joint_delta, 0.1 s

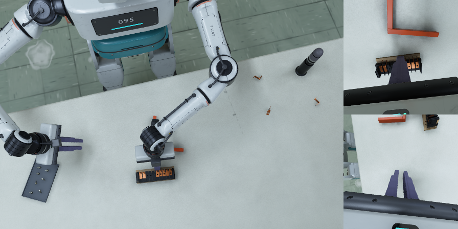R joints 59 65 -57 100 103 -87 144, 427 -265 106, -7 44 -89, 92 -33 -24, 14. L joints 84 7 -96 70 76 -75 -120, 561 -3 37, 21 -3 -98, 10 99 0, 0. Torso joints 307. Base. Camera 727 7 1278, -27 7 -96, 22 97 1

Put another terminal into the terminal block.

L501504500509499499505500 B500500500
